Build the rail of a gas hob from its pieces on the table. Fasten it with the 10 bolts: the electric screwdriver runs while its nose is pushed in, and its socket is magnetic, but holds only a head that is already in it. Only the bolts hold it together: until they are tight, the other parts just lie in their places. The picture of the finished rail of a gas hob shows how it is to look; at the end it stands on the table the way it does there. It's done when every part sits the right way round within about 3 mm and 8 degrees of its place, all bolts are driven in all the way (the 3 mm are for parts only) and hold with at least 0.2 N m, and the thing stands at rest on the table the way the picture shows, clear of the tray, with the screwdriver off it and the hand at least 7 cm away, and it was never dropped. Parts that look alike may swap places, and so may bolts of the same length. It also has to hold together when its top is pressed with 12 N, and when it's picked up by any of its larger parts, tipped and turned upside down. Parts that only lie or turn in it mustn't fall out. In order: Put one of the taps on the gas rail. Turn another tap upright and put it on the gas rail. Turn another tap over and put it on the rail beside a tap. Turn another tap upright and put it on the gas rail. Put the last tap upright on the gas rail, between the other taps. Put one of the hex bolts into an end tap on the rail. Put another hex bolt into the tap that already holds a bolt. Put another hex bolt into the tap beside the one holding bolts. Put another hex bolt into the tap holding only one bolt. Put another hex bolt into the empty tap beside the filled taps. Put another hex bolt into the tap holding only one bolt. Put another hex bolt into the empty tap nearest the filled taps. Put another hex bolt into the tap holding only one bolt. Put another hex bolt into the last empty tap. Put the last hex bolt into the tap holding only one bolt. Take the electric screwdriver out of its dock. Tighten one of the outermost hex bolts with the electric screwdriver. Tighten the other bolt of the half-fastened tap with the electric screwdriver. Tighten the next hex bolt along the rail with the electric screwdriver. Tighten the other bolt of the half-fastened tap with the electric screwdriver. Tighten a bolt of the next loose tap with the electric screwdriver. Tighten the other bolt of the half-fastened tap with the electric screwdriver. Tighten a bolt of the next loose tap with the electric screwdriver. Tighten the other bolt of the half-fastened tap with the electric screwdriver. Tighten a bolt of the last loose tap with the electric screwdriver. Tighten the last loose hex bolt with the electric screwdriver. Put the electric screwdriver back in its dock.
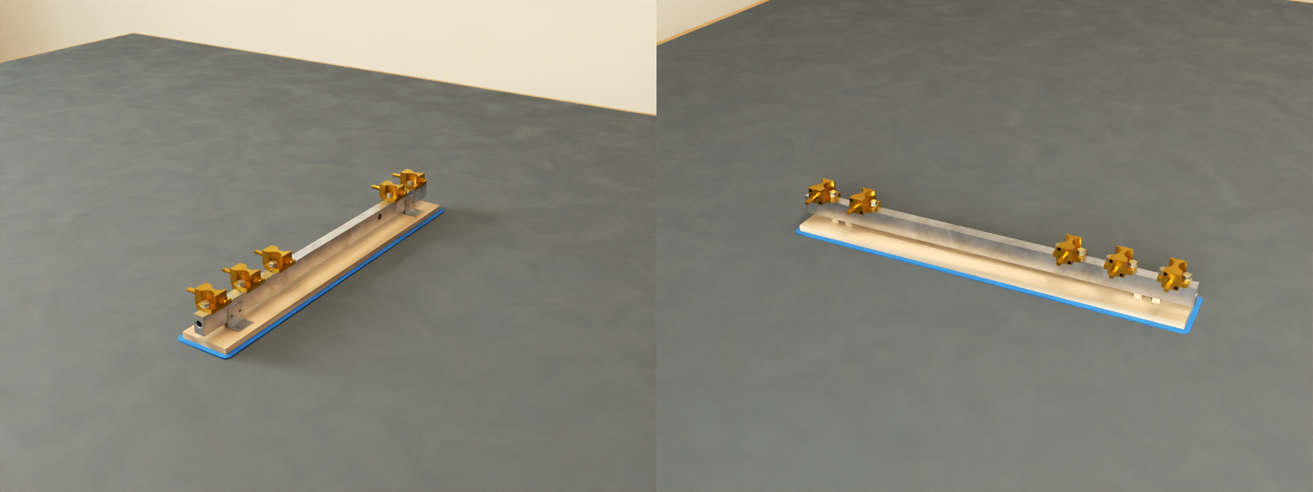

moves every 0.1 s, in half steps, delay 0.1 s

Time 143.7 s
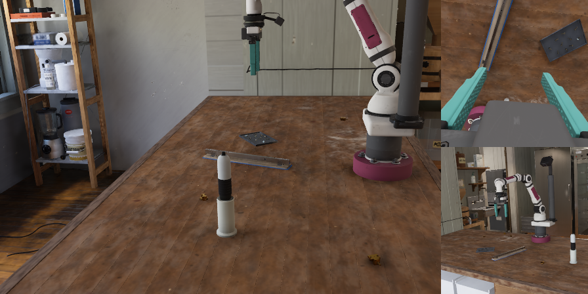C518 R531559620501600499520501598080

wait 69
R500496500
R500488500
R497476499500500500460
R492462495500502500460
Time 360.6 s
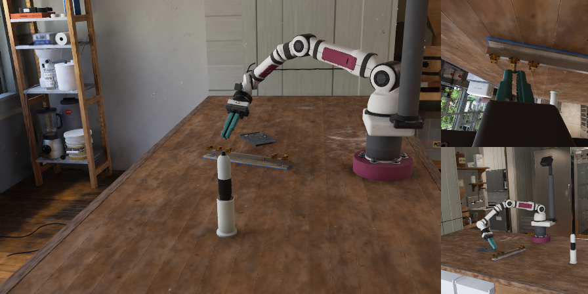C518 R503614624457560432587508452006

R461480487465524505500
R465482489465522505500
R467482493464520504500
R469486496464520504500
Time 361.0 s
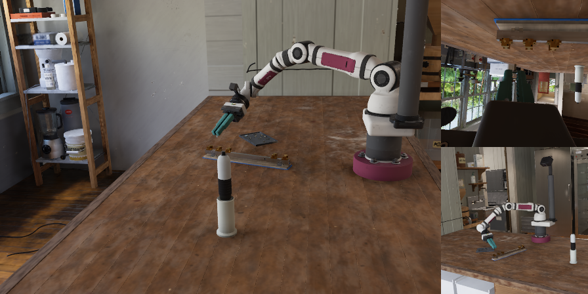C518 R495610621445542428578496438006

R469488500464520504500
R473490503466520503500
R474494504467518504500
R480502506472514504500
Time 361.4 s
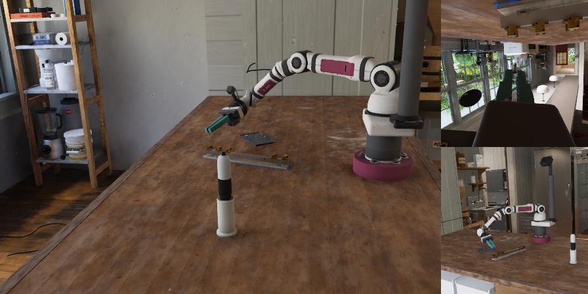C518 R489607621435523428570481431006

R488514503481510503500
R496524500489506502500
R500526500
R501522502
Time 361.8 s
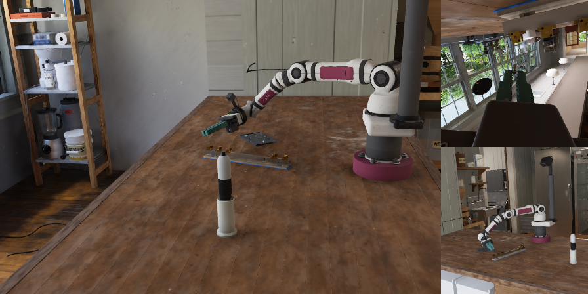C518 R487611622430513430566474430006

R500514500
R500508500
hold
hold
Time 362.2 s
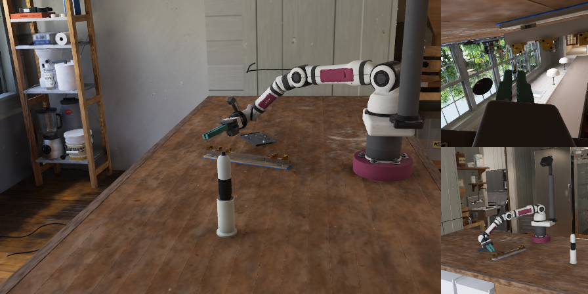C518 R487613622430513430566474430006

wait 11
R499502498
R499504498
R500508500
R501510502
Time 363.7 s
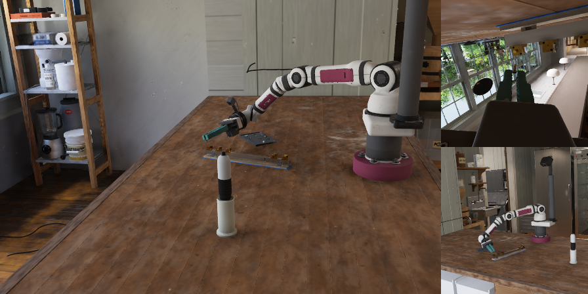C518 R487614622430513430566474430006

R501510502
R500510500
R499514498
R499512498
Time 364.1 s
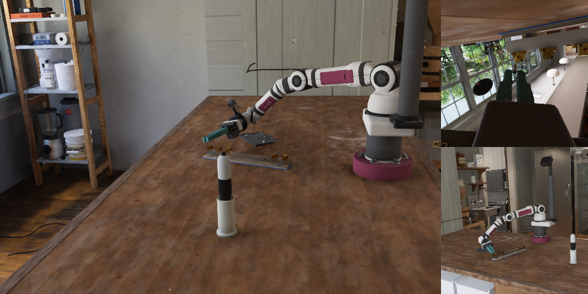C518 R487616622430513430566474430006

R500510500
R500510500
R500508500
R500504500
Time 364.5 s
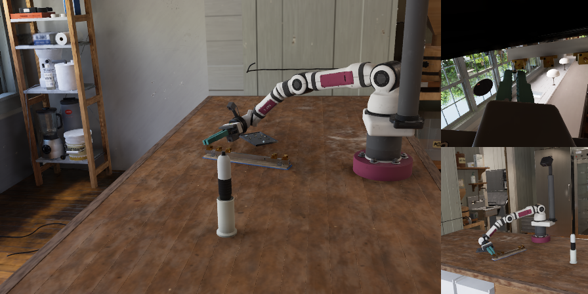C518 R487619622430513430566474430006

hold
hold
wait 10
R500500500498500501500
R501500502497500502500
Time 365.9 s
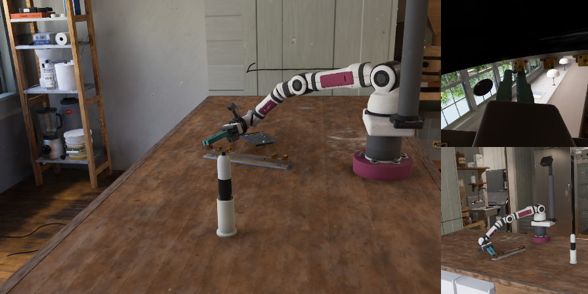C518 R487619622430513430566474430006

R498502501
R498504501
hold
hold
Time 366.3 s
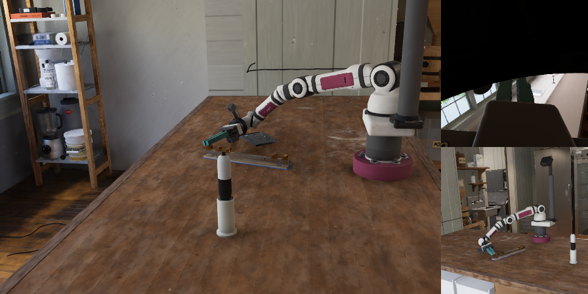C518 R487619622430511429566473430006

hold
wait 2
R502500499498500501500
R502500499498500504500
R500502500
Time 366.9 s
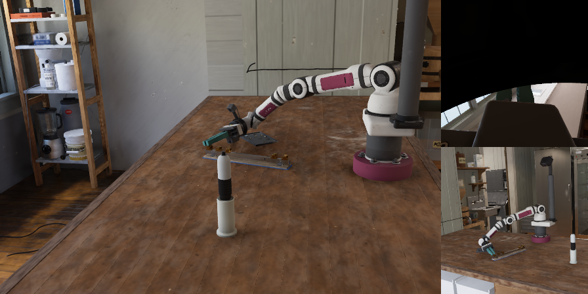C518 R487619622430510429566473430006

hold
hold
hold
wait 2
R500500500500500500506
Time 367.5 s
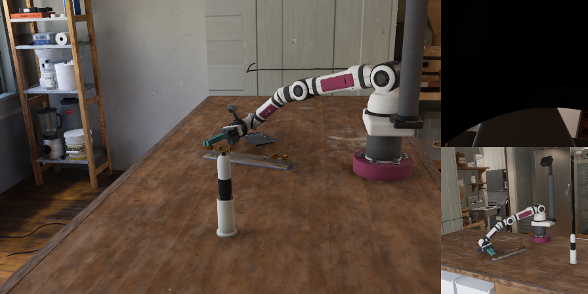C518 R487620622430509429567474430006

hold
hold
R500498500501500502500
R500496500504500502500
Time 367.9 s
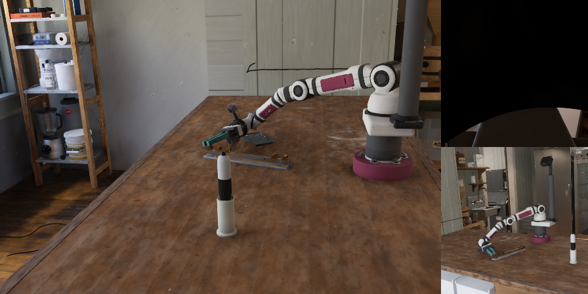C518 R487620622430509429567474430012

R500494500510500508500
R500490500516500514528
R500490500521500518500
R500492500523500518500
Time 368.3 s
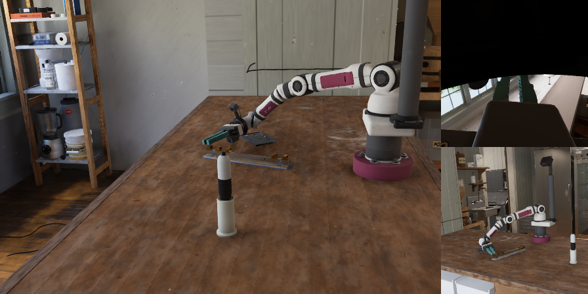C518 R487618622429510430568484428012

R502494499519498514500
R502496499511498510500
hold
R500498500501500502500
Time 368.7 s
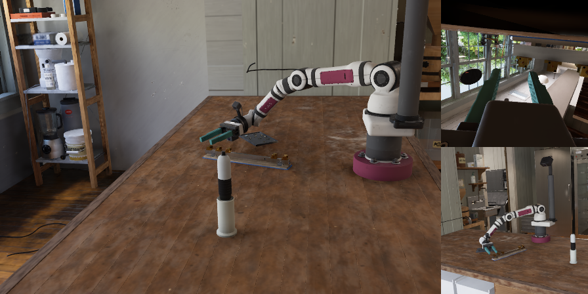C518 R487617622428511431569499428040

hold
hold
hold
hold
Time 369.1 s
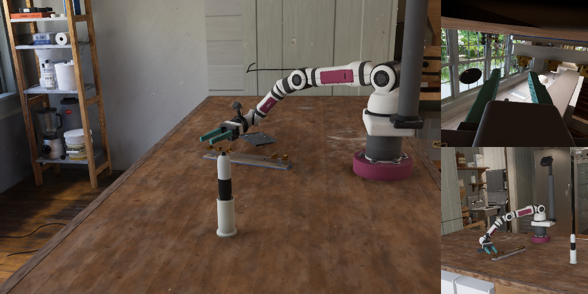C518 R487617622428511431569499428040

hold
hold
hold
hold
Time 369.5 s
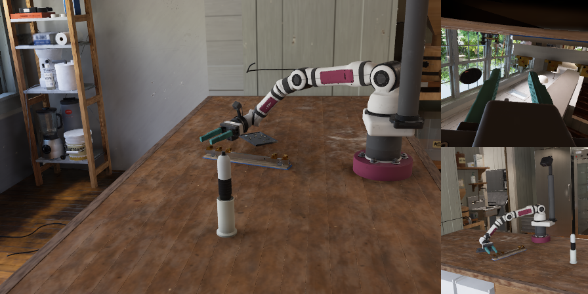C518 R487617622428511431569499428040

hold
hold
hold
hold
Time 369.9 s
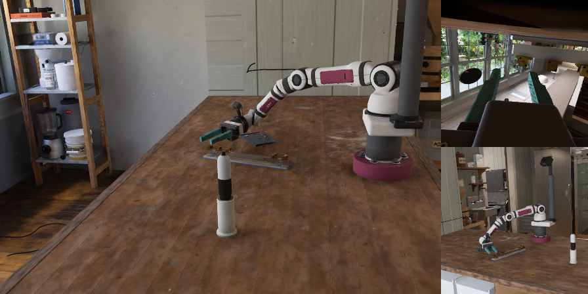C518 R487617622428511431569499428040

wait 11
R500492500
R500482500500500500478
R504470500502500496500
R509466499505498492500
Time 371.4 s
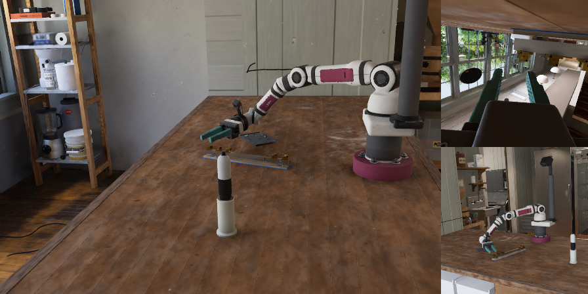C518 R488614622428511431569499428027

R515480502508498486500
R520500506512496478500
R528516511517496470500
R531524516520496468500
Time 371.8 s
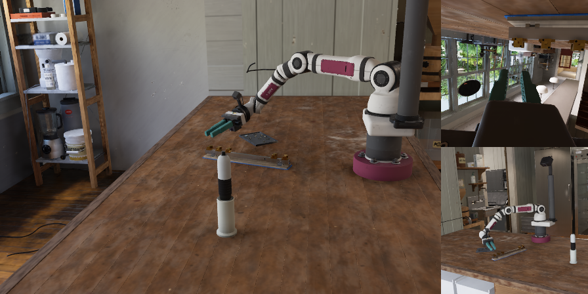C518 R491612622431524432570496428018

R536526520522498467500
R541524524522498467500
R544522529523500469500
R545524530523500469500
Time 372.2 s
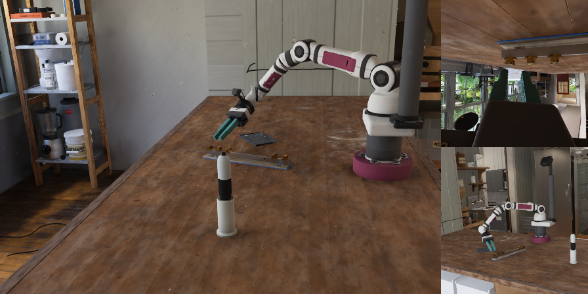C518 R499617627440549436569490428018

R546522535526502469500
R546520539527504471500
R550516544528504473500
R554514548528504473500
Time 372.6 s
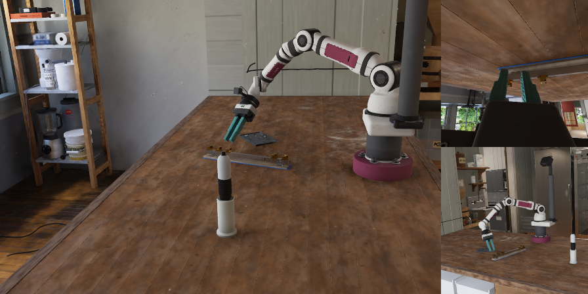C518 R508621634451570448565490425018

R555508553531506473500
R556504554532506475500
R555500557531506478500
R558496561531508478500
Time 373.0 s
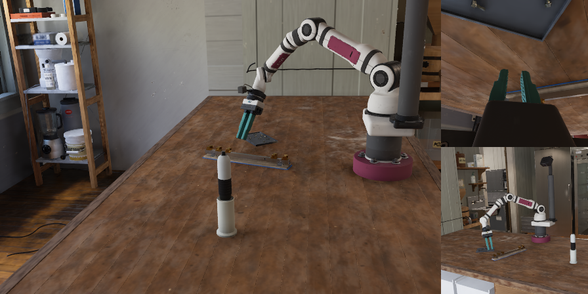C518 R520623645463587467560495420018

R560494561534508479500
R561492563535506480500
R558494561533506484500
R553498554531506485500
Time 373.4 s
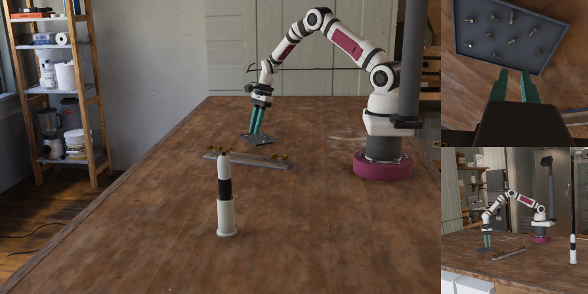C518 R532621658474596490556506417018

R541504542526504488500
R529510534518502491500
R519516523513502494500
R511516514510500496500
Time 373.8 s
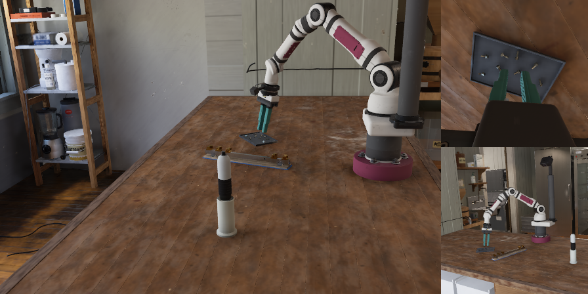C518 R540622666481598506554515417018

R504514507
R502512503502500499500
R500508500
hold
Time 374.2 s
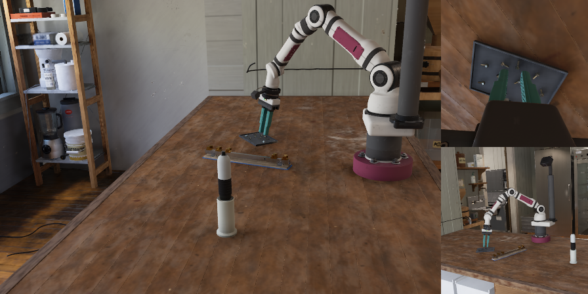C518 R541625667482598509554517418018

hold
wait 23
R500500500500500500493
R502502499500502500500
R501504497500504500500
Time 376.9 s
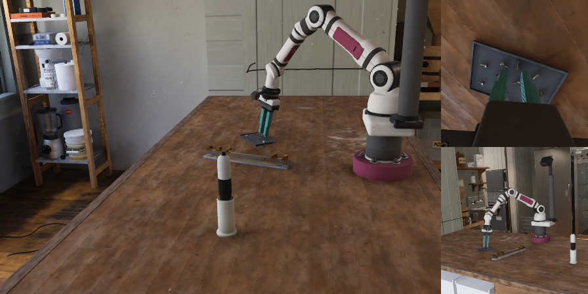C518 R541625667482598509554517418014

R499504498
R500504500
R500506500
R500508500
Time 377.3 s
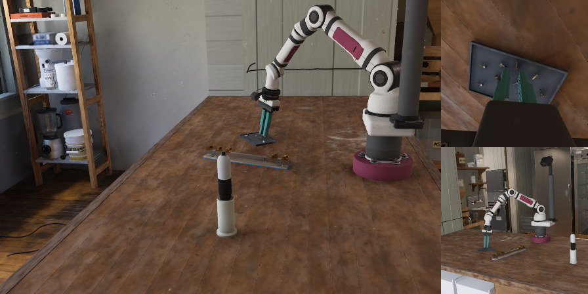C518 R541626667482598509553517417011

R500508500
R500508500
R500506500
R500506500
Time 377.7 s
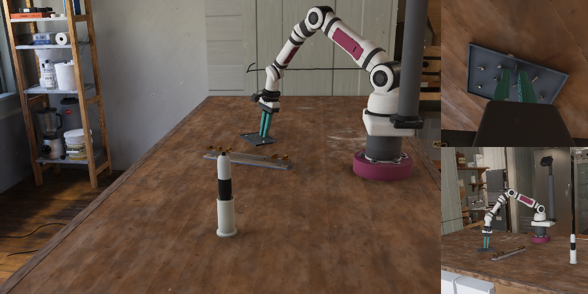C518 R541628667482598509553517417011

R500504500
R499504498
hold
hold
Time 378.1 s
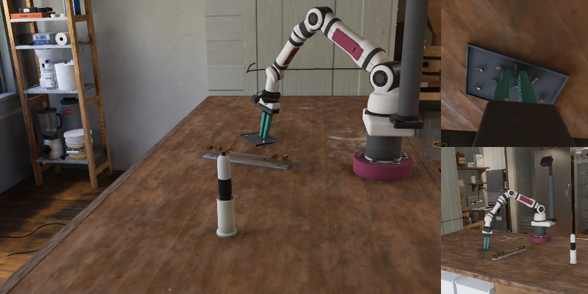C518 R541629667482598509553517417011

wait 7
R499500498
R499502498
R497504499500500500497
R497502499
hold
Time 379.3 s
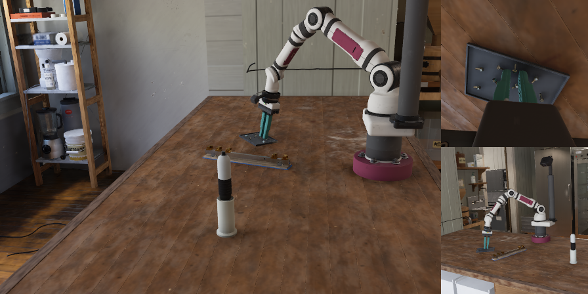C518 R541629667482598509553517417011

R498500501501500502497
hold
hold
hold
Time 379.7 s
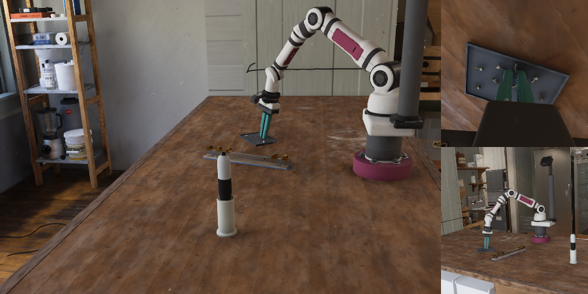C518 R541629666482598509553518417006

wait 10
R498494501
R498484501
R498468497497500499500
R496456490496498500500
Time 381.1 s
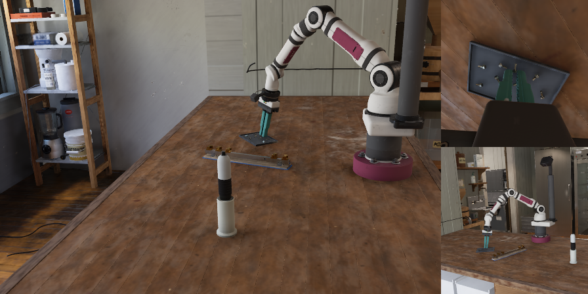C518 R541626667482598509553518417006

R485458481489496502500
R469476463479492504500
R456488450470488509500
R447494443468486513500
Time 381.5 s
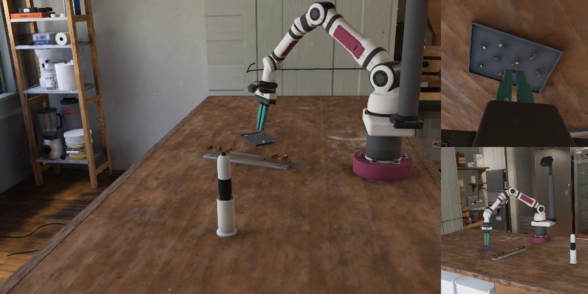C518 R536619661480598498556510418006

R442496442467486516500
R439496442469486518500
R440496443468486520500
R442494447469486522500
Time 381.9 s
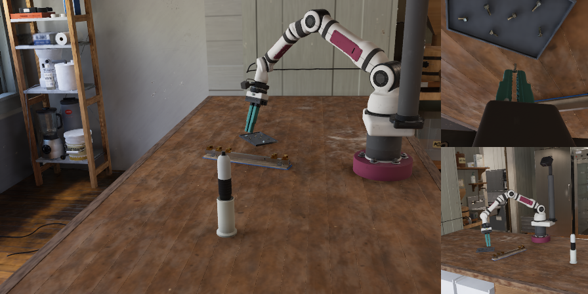C518 R525618649471592475564499423006

R444492450470486524500
R448488452471486525500
R451486453472486527500
R452486455472488527500
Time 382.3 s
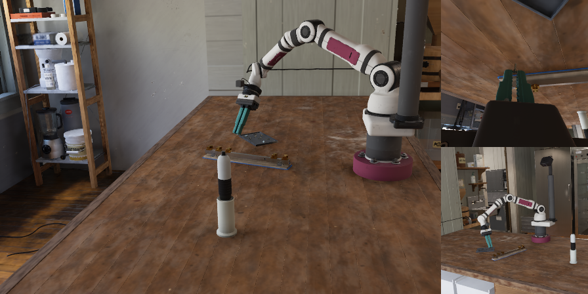C518 R513616639461579454572495431006

R453488456472488527500
R456488457473490529500
R462490458474492531500
R465490460474492531500
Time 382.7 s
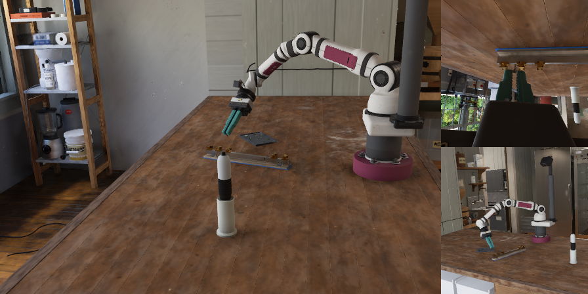C518 R504613630452561437578498438006

R467488464474494531500
R469486470474494531500
R472486475475496532500
R473488477477498531500
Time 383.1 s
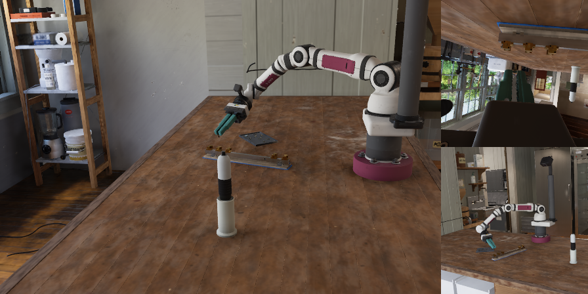C518 R497610623445537426581504442006

R478488481479500530500
R483490485481500529500
R488500489485502524500
R491514494489502516500
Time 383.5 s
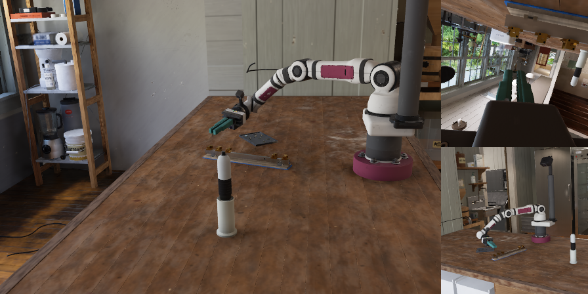C518 R493608620440515422580513441006

R496522498494500509500
R500522500498500504500
R500518500
R498514501
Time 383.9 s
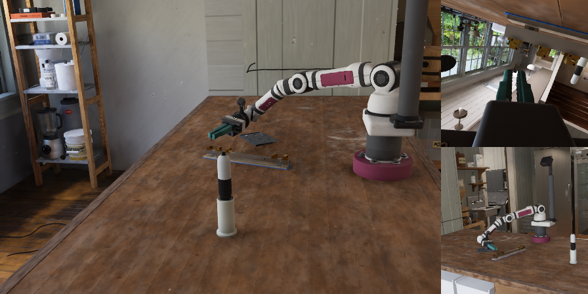C518 R493612619439508421579515440006

R498508501
R500504500
hold
hold
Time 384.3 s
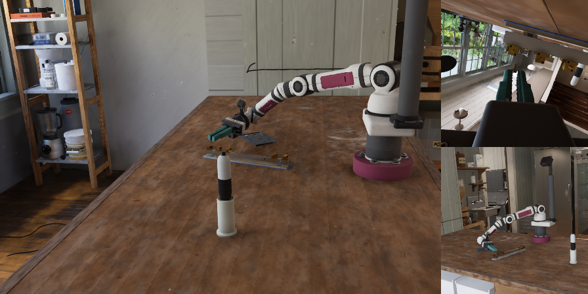C518 R492614619439508421579515440006

hold
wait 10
R501504502
R501506502
R500508500
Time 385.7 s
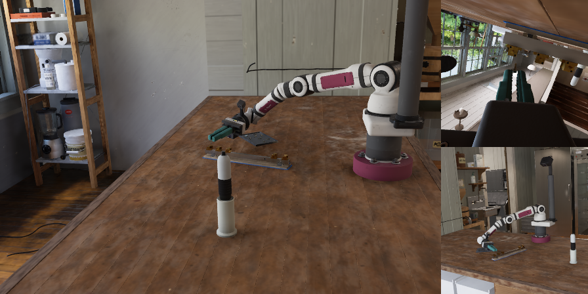C518 R493614619439508421579515440006

R498508501
R500510500
R499512498
R499512498
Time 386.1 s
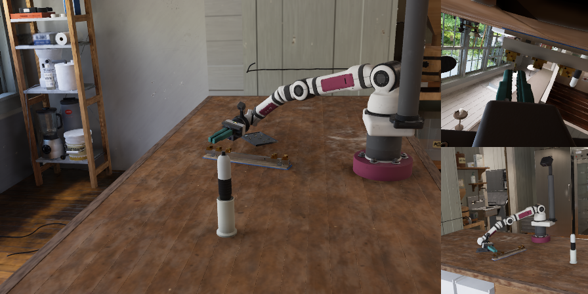C518 R493616619439508421579515440006

R499510498
R500508500
R500508500
hold
